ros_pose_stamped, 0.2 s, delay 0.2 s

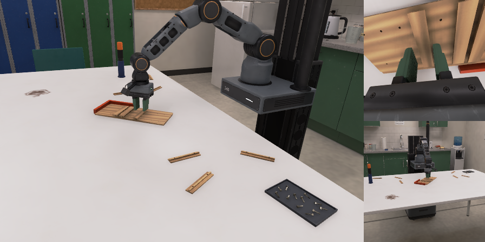R 609 -54 43, 0 0 -100, 75 -67 0, 30. Base. Camera 935 990 469, -41 -82 -41, -90 43 3
pose: {position: {x: 0.6087, y: -0.0536, z: 0.0431}, orientation: {x: -0.913, y: -0.408, z: 0.000, w: 0.002}}
gripper: {position: 0.0296}
base: {forward: 0.0000, left: 0.0000, turn_left: 0.000}

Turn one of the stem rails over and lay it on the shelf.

pose: {position: {x: 0.5986, y: -0.0910, z: 0.0485}, orientation: {x: -0.939, y: -0.344, z: -0.015, w: 0.008}}
gripper: {position: 0.0356}
